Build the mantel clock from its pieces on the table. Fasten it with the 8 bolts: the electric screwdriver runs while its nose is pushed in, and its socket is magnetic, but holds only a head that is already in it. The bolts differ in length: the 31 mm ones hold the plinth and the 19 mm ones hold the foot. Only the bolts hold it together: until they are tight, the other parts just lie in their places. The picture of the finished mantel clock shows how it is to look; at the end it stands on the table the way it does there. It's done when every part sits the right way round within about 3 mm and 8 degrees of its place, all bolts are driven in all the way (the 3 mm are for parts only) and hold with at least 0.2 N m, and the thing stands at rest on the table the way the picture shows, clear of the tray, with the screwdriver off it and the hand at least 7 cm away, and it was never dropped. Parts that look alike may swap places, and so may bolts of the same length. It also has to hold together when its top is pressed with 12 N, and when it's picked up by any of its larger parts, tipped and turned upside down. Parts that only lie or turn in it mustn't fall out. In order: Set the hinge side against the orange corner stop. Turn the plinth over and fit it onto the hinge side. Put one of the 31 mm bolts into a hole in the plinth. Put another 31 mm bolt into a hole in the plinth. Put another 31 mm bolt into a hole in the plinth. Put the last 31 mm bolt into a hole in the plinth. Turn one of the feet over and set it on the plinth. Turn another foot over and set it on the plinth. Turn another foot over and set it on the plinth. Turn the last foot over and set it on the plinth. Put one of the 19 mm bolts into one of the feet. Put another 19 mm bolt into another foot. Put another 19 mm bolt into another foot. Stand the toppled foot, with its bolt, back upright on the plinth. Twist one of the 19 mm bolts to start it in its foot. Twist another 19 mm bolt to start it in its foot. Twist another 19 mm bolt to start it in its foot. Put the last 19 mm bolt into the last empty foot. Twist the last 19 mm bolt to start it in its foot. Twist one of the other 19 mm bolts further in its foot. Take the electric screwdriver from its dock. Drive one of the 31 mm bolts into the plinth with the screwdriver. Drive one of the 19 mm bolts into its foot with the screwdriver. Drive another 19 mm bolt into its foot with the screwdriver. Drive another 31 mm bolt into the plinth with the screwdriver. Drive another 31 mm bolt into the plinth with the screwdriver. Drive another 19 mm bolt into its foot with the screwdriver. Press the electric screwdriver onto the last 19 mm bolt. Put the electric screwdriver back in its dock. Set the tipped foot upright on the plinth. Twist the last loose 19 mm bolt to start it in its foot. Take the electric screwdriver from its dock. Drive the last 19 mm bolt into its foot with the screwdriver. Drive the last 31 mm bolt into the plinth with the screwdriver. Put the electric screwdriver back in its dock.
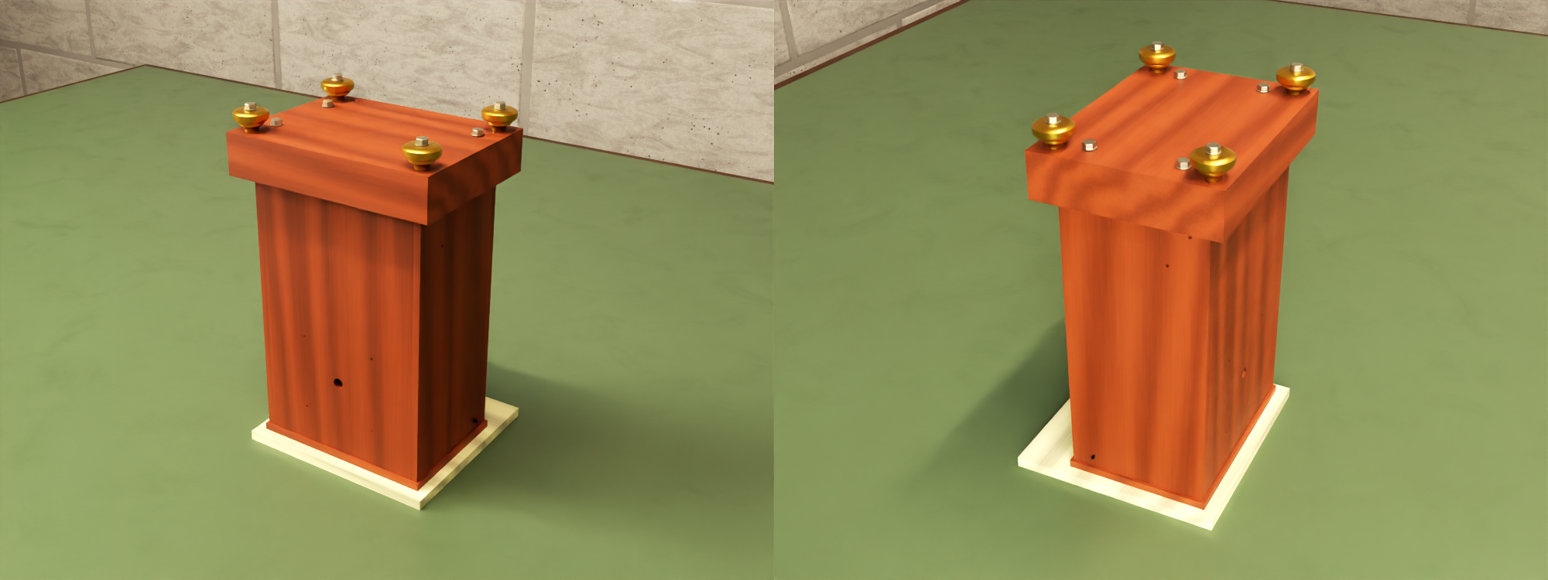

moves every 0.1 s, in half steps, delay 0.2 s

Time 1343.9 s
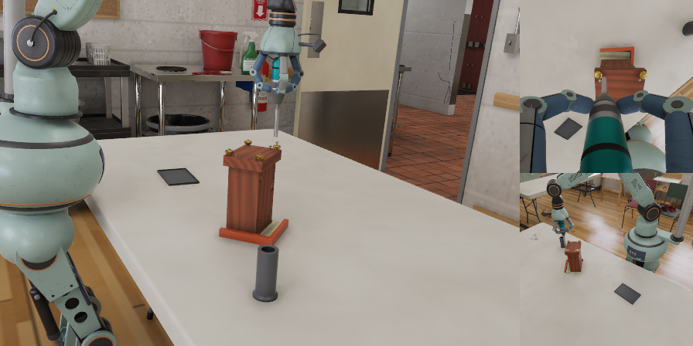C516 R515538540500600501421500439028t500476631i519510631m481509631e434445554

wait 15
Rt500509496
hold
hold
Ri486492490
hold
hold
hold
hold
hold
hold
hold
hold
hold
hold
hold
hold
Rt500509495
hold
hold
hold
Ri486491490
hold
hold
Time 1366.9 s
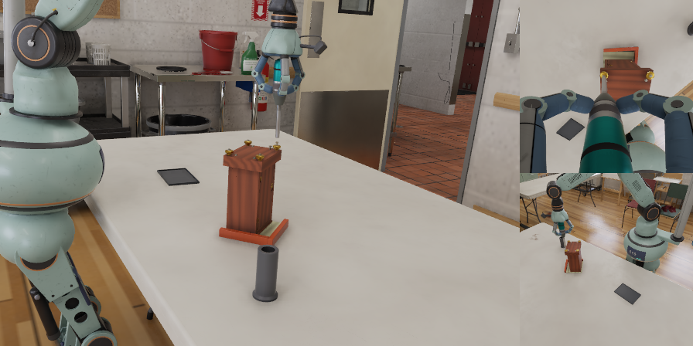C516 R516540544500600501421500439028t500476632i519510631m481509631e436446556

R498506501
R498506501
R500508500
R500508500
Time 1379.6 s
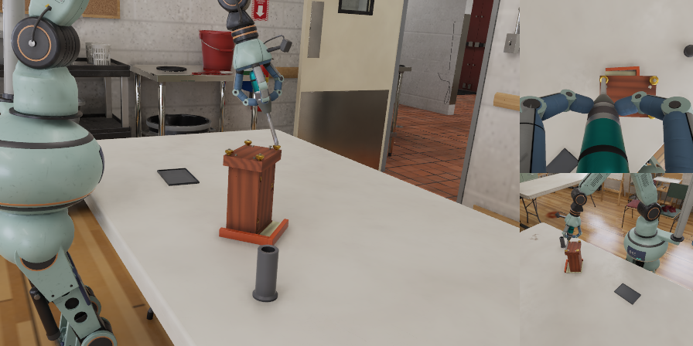C516 R507546546538592489426523437028t500475631i517509631m479508631e415434561

R504482498502500504500t500510494
R511480495503500512500i491496495m514490490
R515478496504500520500i492496495
R515480494504500524500
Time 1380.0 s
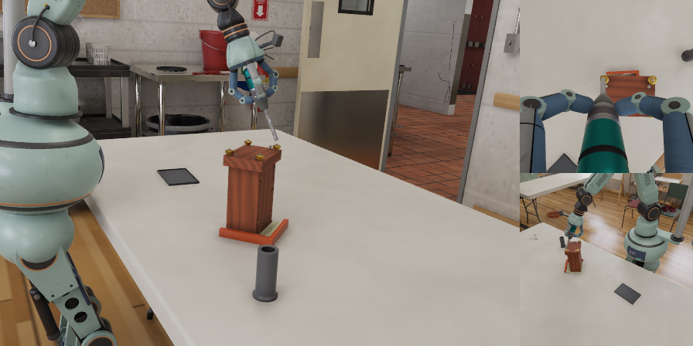C516 R507543546537592490426523437029t500475631i516510631m479508631e414433561

R515484489506500528500
R514488487507500532500
R512492488507500532500
R510494489506502530500
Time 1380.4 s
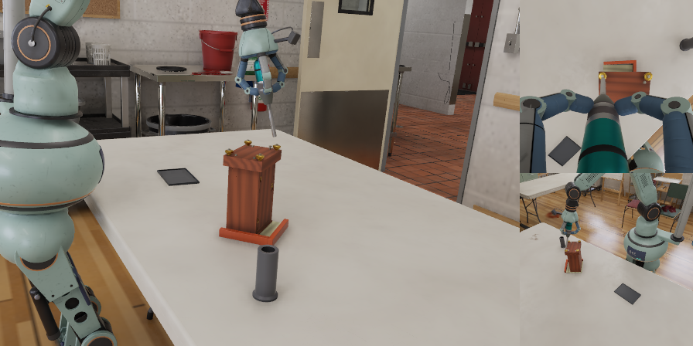C516 R509539545517598494422510438029t500475631i517509631m479508631e422437558

R507496491504502524500
R506498493503500516500i492496495m514491490
R503498497501500508500
Rm515490490
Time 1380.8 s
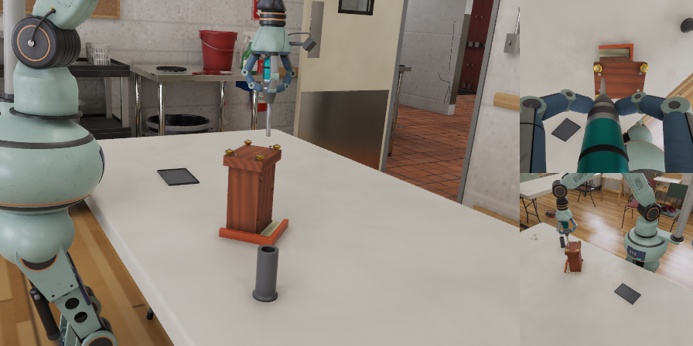C516 R511539543499600498421498439029t500475631i517509631m479508631e431443556

Rm515490489
Ri492496495
hold
hold
hold
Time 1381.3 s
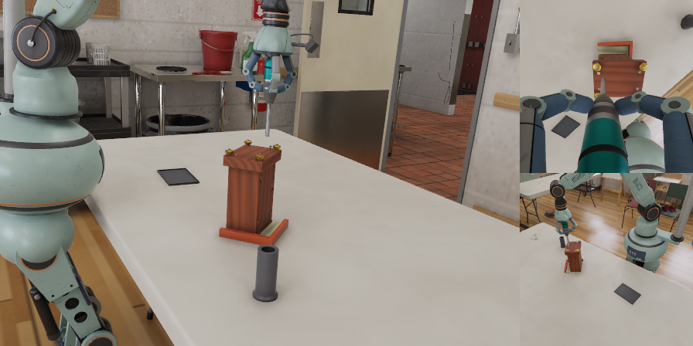C516 R511539543498600498421497439028t500475631i517509631m479508631e432443556

hold
Rm515490489
hold
hold
Ri493496496
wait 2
Rm516489488
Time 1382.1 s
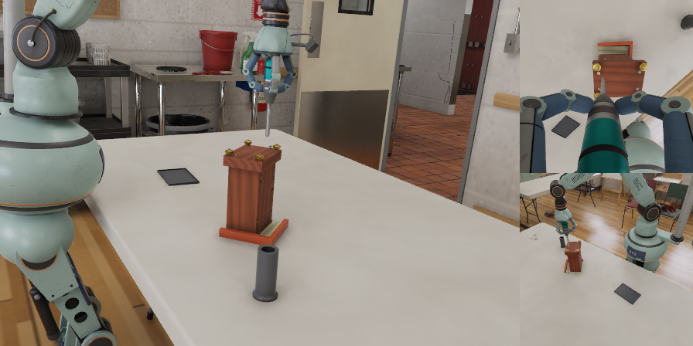C516 R511539543498600498421497439029t500475631i517509631m480509631e432443556

hold
Rm515489489
Rm514490489
hold
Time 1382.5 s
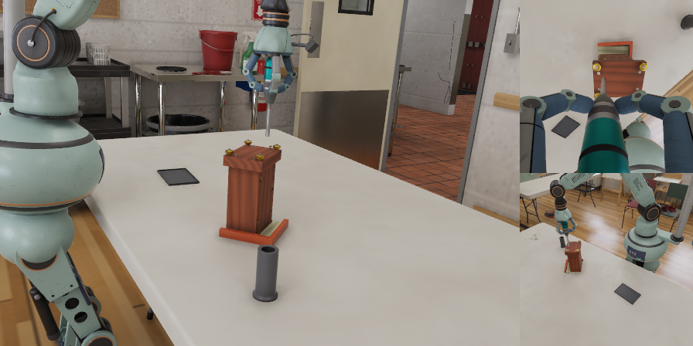C516 R511539543498600498421497439028t500475631i518509631m480509631e432443556

hold
Rm515489489
hold
hold
hold
Rm514489489
hold
Ri492497495
hold
hold
Rm515489489
hold
hold
hold
hold
hold
hold
hold
hold
hold
hold
hold
hold
hold
hold
Ri492497496
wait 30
Rm514488489
hold
hold
Rm514489489
hold
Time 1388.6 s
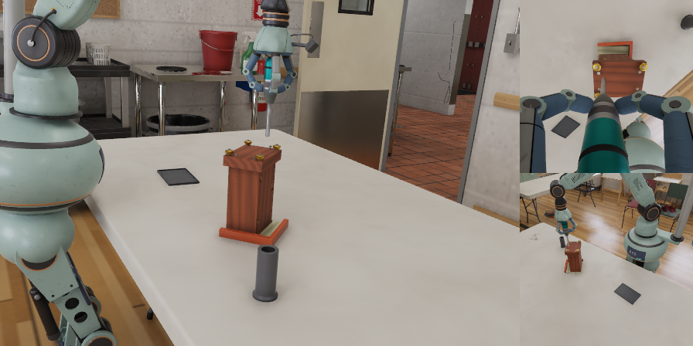C516 R511539543498600498421497439029t500475631i518509631m480508631e432443556

hold
hold
hold
hold
hold
hold
hold
hold
hold
hold
hold
hold
hold
hold
hold
hold
hold
hold
hold
Rm515489489
hold
hold
hold
hold
hold
hold
hold
Rt500510495
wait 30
R501500502t500511494
R503500503
R506500504
R508500508
R508500508
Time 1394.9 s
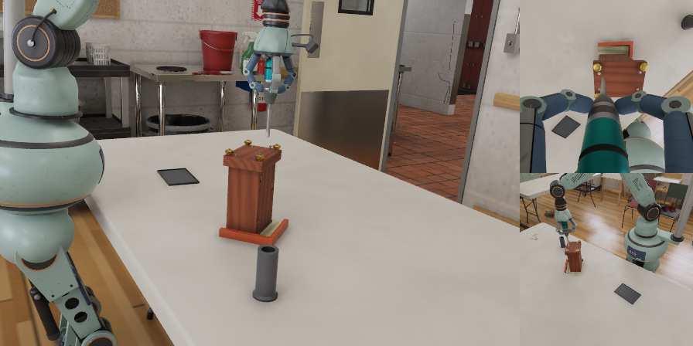C516 R511539543498600498421497439029t500475632i518509631m480508631e433444556

R505502507
R503502503
R503504501
R501504502
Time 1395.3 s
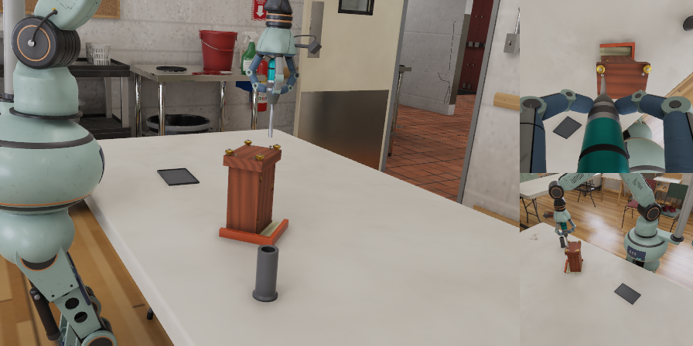C516 R513540545498600498421497439029t500475632i518509631m480508631e434445557

R501506502
R500506500
R499506498
R499506498
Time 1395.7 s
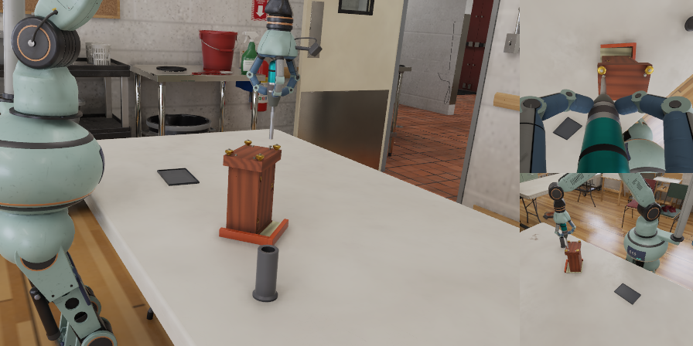C516 R513541545498600498421497439029t500475632i518509631m480508631e434445557

R500506500
R500508500
R500508500
R498506501
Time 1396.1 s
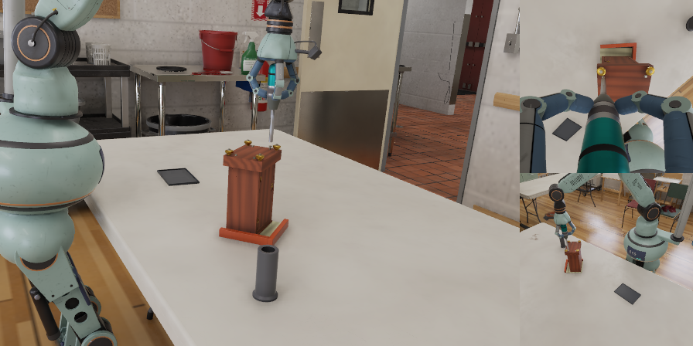C516 R513543545498600498421497439029t500475632i518509631m480508631e435446556

R498508501
R500508500
R500508500
R500510500m515489488
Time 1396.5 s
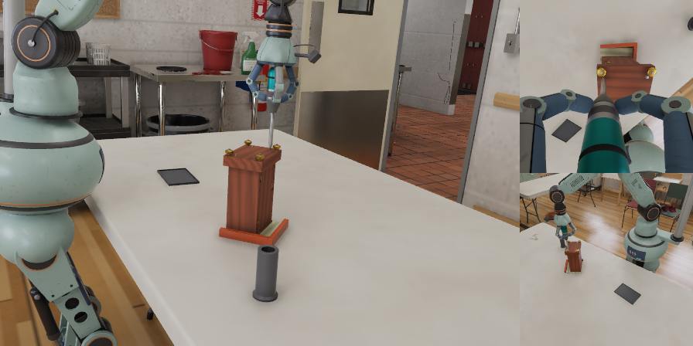C516 R513545545498600498421497439029t500475631i518509631m480508631e436446556

Ri492496495
hold
Rt500512494i491495495m516488487
R500506500
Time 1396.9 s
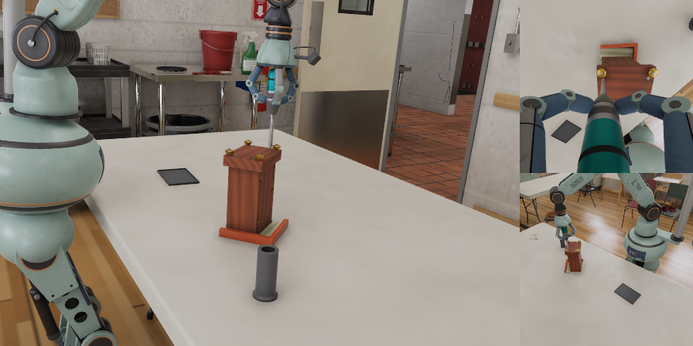C516 R513546545498600498421497439028t500475631i518509631m480508631e436446556

hold
Rm516489488
hold
R500506500
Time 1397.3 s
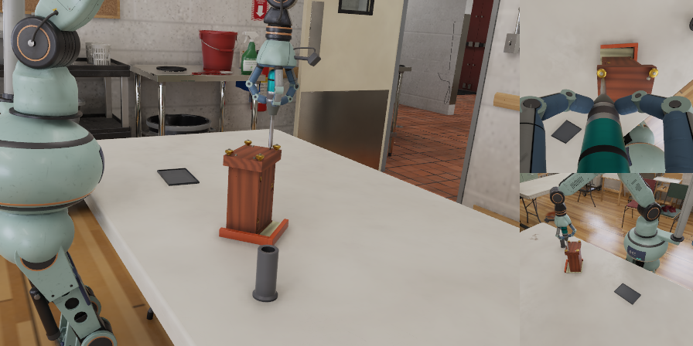C516 R513546545498600498421497439028t500475631i518509631m480508630e436446556

Rm516488488
R500506500
hold
R500506500
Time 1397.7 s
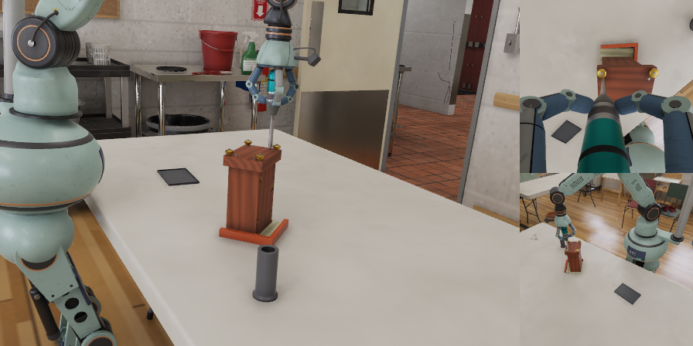C516 R513546545498600498421497439028t500475631i518509631m480509630e436447556

hold
R500506500i491496495
hold
R500506500
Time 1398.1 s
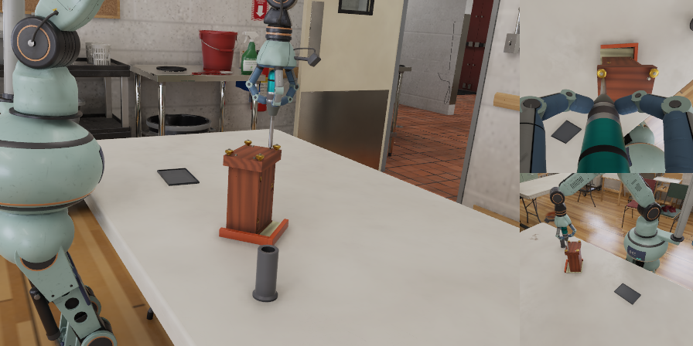C516 R513546545498600498421497439028t500475631i518509631m480509630e436447556

hold
R500508500
hold
Rm515488488
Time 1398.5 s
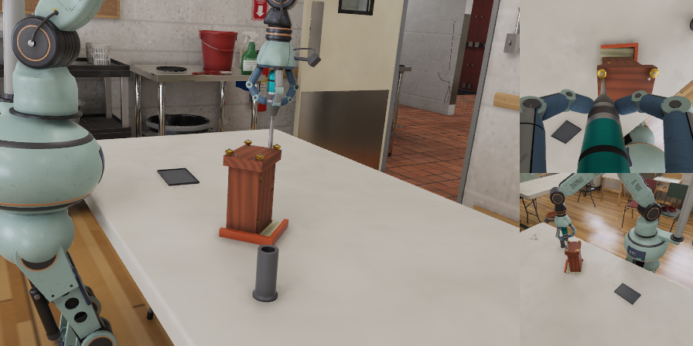C516 R513546545498600498421497439028t500475631i518509631m480509630e436447556

hold
hold
Rm516488488
hold
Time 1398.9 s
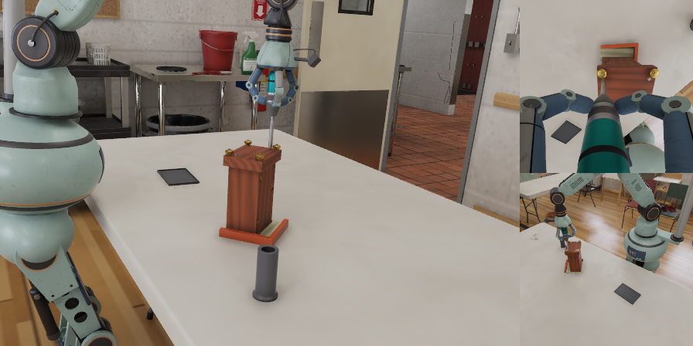C516 R513547545498600498421497439028t500475631i518509631m480509630e436447556

hold
R499506498
Rm515488488
R500506500
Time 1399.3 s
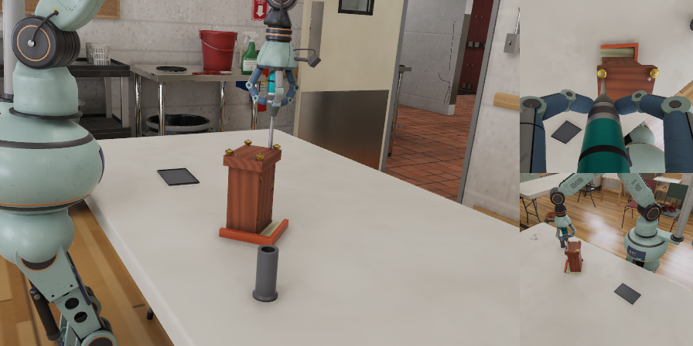C516 R513547545498600498421497439028t500475631i518509631m480509630e436447556

hold
R500508500t500512493
hold
R500506500
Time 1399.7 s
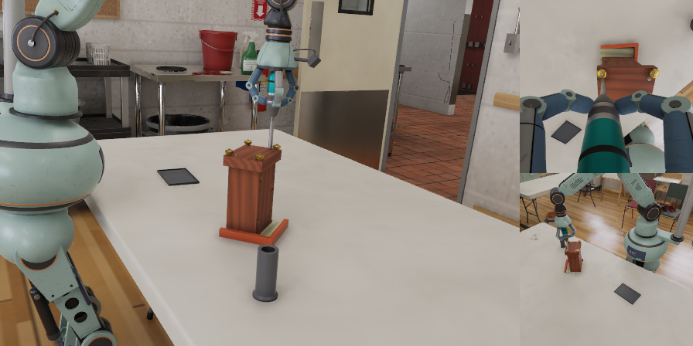C516 R513547545498600498421497439028t500475631i518509631m480509630e436447556

hold
hold
hold
R500506500
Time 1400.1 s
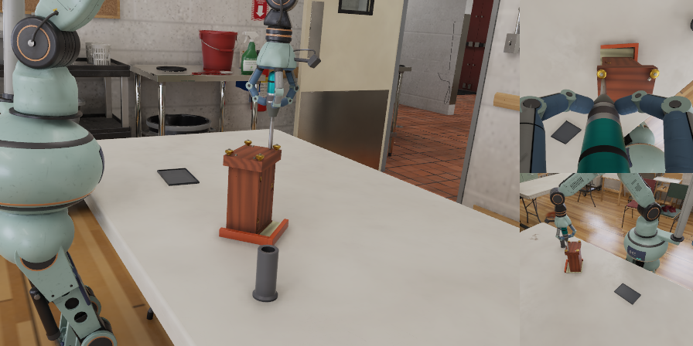C516 R513547545498600498421497439028t500475631i518509631m480509630e436447556

hold
R500508500
hold
hold
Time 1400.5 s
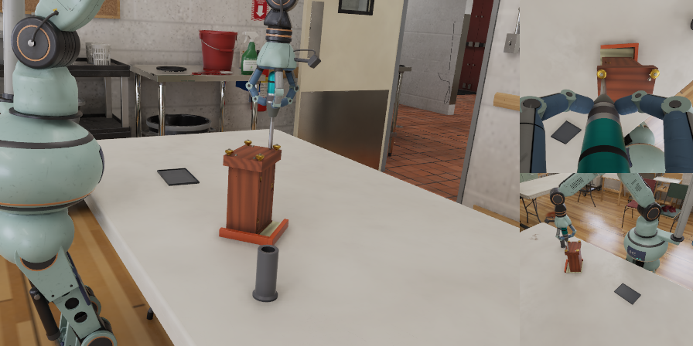C516 R513547545498600498421497439028t500475631i518509631m480509630e436447556

hold
hold
Ri490496495
hold
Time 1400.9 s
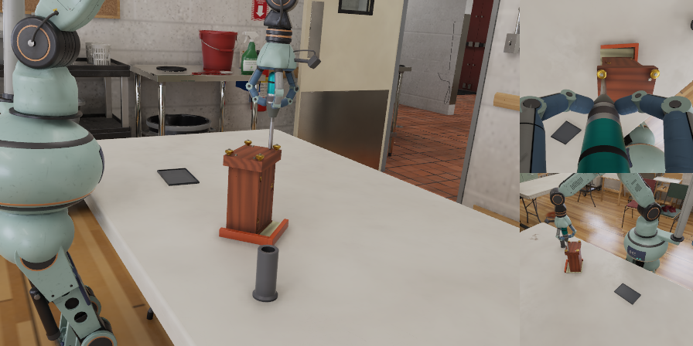C516 R513547545498600498421497439028t500475631i518509631m480509630e436447556

hold
Rm515488489
R499508498
hold
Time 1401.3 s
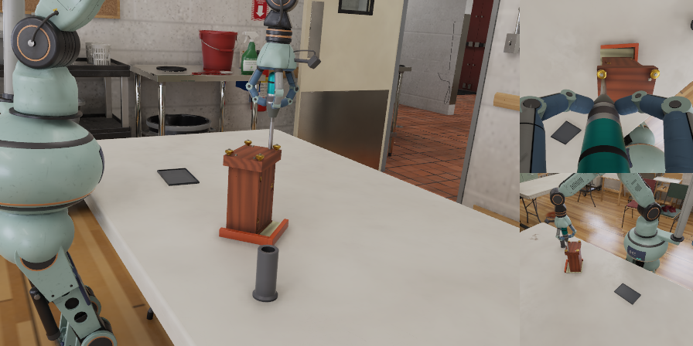C516 R513547545498600498421497439028t500475631i517509631m480509630e436447556

R500506500
hold
hold
hold
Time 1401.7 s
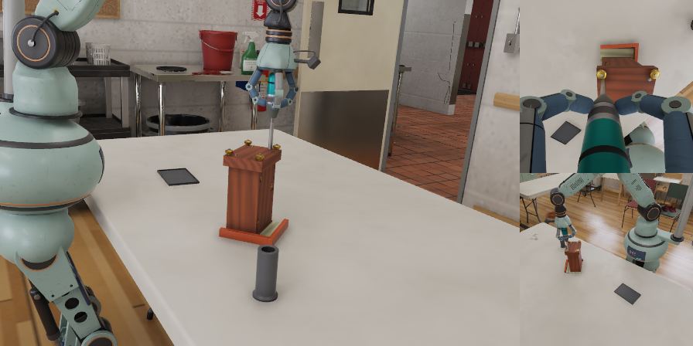C516 R513548545498600498421497439028t500475631i517509631m480509630e437447556

hold
hold
hold
hold
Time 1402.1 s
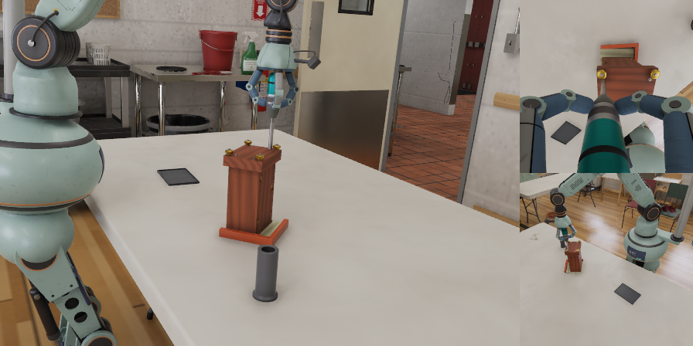C516 R513548545498600498421497439028t500475631i517509631m480509630e437447556

hold
R500506500m516486487
Rt500512494i487500495m513484487
Ri489497495m513486489
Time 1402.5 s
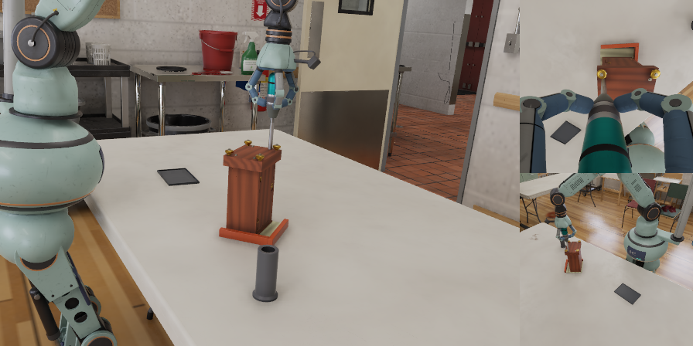C516 R513548545498600498422497438028t500475631i520507631m483511630e437447556

R500508500t500511494m513487489
hold
hold
Rt500512494
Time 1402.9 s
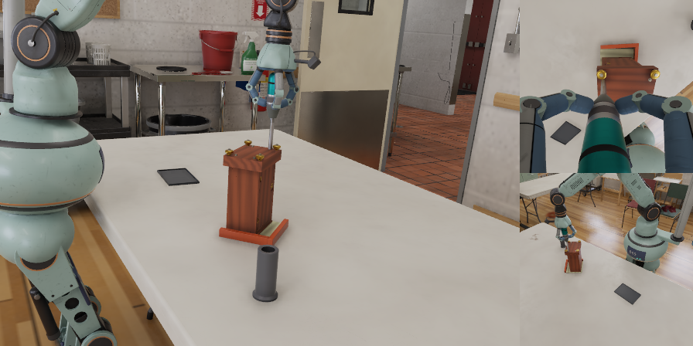C516 R513548545498600498421497439028t500475631i518509631m480509630e437447556

hold
hold
hold
hold
hold
hold
hold
hold
hold
hold
hold
hold
hold
hold
Ri490496494
hold
hold
hold
Rm514487489
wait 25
R499504498501500502500
R498500496503500501500
R497500488512500497500
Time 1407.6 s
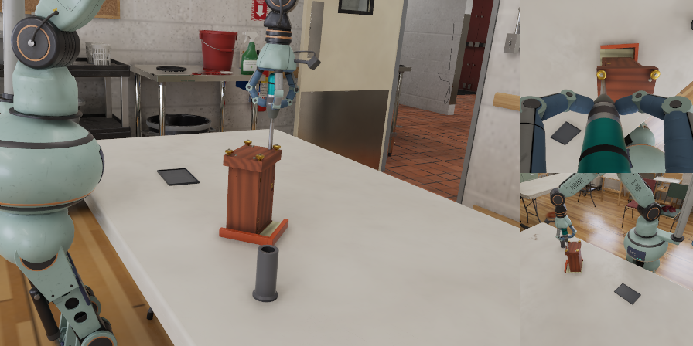C516 R513548545498600498421497439028t500475631i518509631m480509630e437447556

R492504477525500493500
R490506467534500492500
R491506465535500491500t500511494
R490508467535500491500
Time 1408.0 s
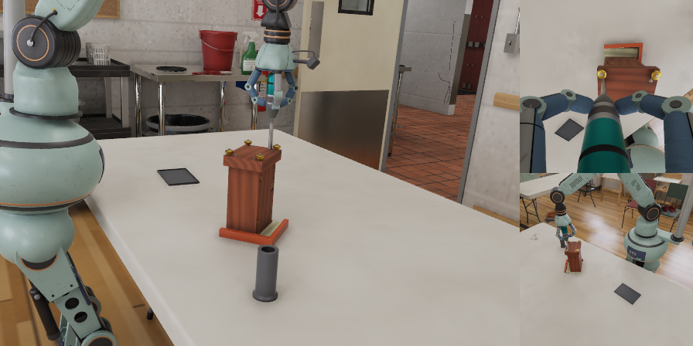C516 R512547542501599511421508439028t500475631i518509631m480509630e435446551

R491508469535500491500
R493502475530500494500
R497492484518500497500t500512494
R498484496504500498500i491496495m514488490
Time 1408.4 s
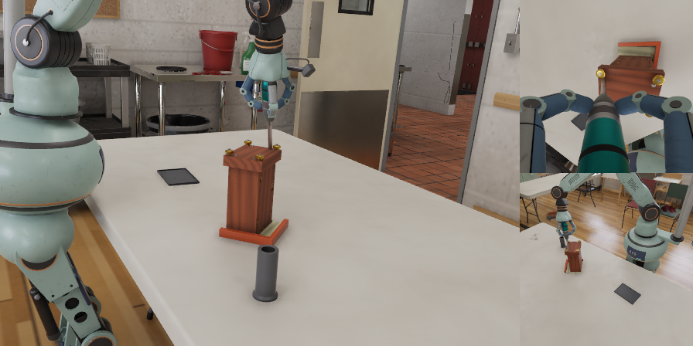C516 R510549535508593536422528443028t500475631i518509631m480508631e435448541

R501480508494500501500
R503470516485500504500
R505462522475500507500t500511494m513488490
R507458527471500508500
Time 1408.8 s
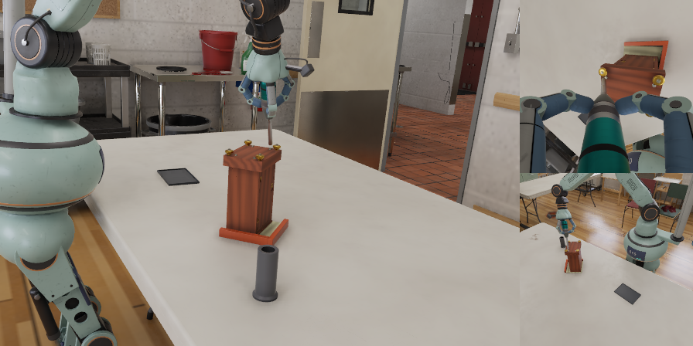C516 R510545535508593537423529444028t500475632i518509631m480508631e434447543

R506458530471500508500
R506468524476500506500i492496495
R504484509488500503500m513489490
Rt500510494
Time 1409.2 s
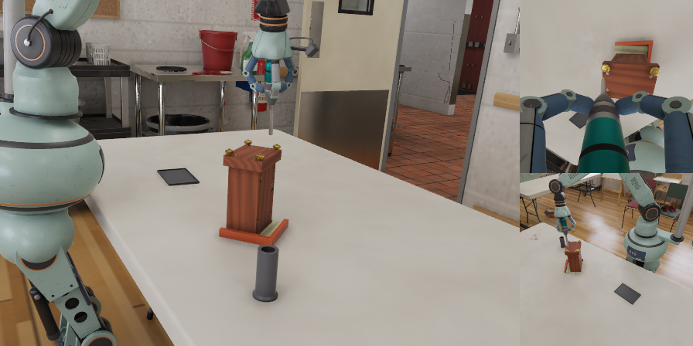C516 R512537541503599517421512439028t500475632i517510631m480508631e431443551

hold
hold
hold
Rt500511494m514489489
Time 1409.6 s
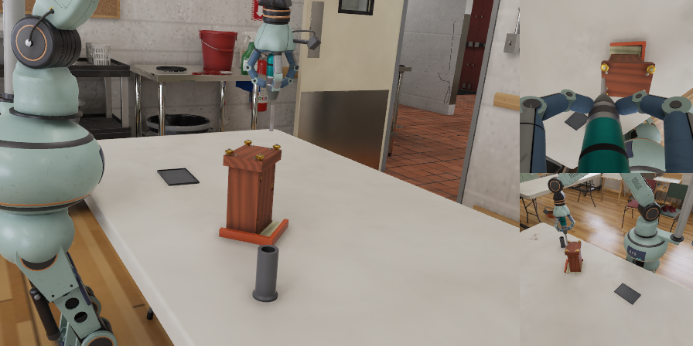C516 R512536541502599514421510439028t500475632i518510631m480508631e431443552

hold
Rm514489490
Ri492495495
hold
Rt500510494
hold
R499498498
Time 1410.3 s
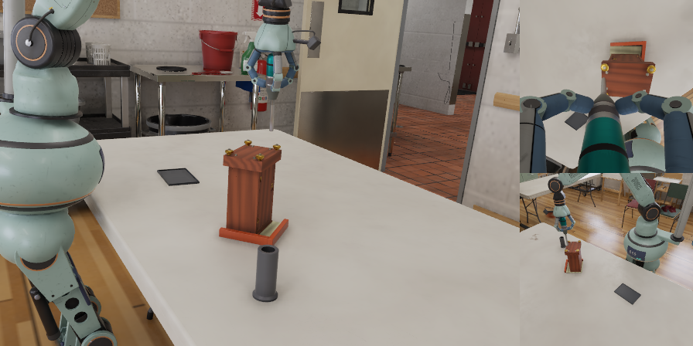C516 R512536541501599514421510439029t500475632i518509631m480508631e432443552

R499498483498504501500m514488489
R498498464498506501500t500511494
R497498442497510499500
R497496423496512500500
R497496408494514501500
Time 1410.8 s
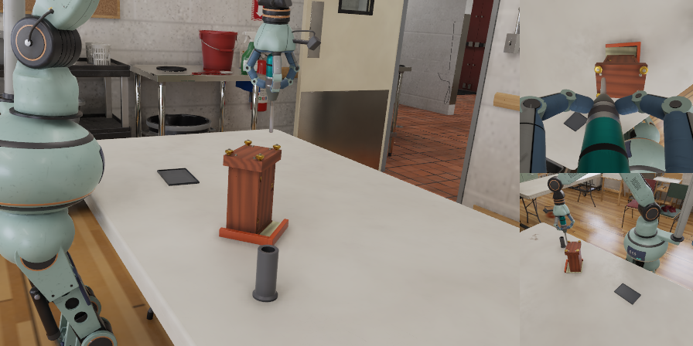C516 R512536533502599512419509443029t500475632i518509631m480508631e432444549

R498498399494516501500m514489489
R499502396494516501500
R498510399494516501500
R497522403494516502500
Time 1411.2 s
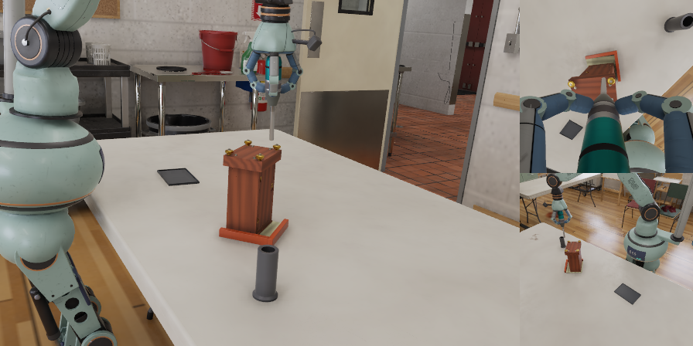C516 R511536512503600508412506452028t500475632i518509631m480508631e433447540

R500530404493514503500
R503542405493512505500
R503550411495512504500
R500556415495512504500
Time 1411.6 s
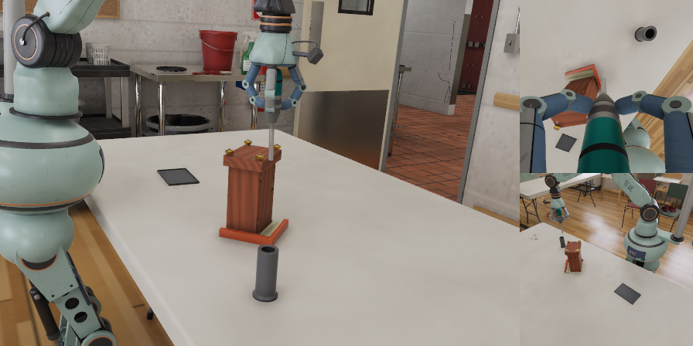C516 R511543490500600504408502462028t500475632i518509631m480508631e438455530

R499554418494510502500
R498550420494510502500
R499546426494508502500m515488489
R501540436494506501500
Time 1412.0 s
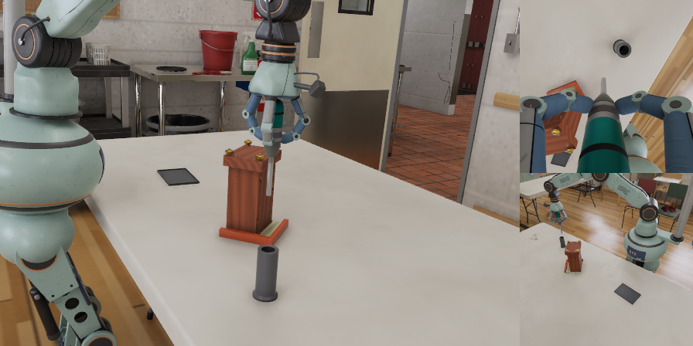C516 R511555471497600501405498470028t500475632i518509631m480508631e444468519

R499534448496506500500
R499530468t500510494m514489489
R503528486497502499500
R503516497
